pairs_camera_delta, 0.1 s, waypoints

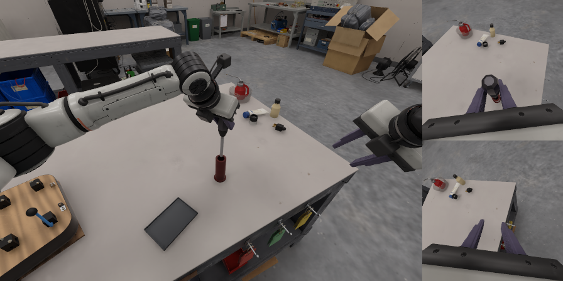R 355 32 485, 7 30 95, 56 78 -28, 50. L 44 -55 583, 32 27 91, 85 35 -40, 31. Base. Camera 598, 0 -76 -66

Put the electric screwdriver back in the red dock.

R: position x=+0 y=+0 z=+0 rotation rx=+0.1 ry=+0.0 rz=+0.0 | L: position x=-1 y=+9 z=+7 grip=-10 | base forward=+0 left=+0 turn_left=+0.0
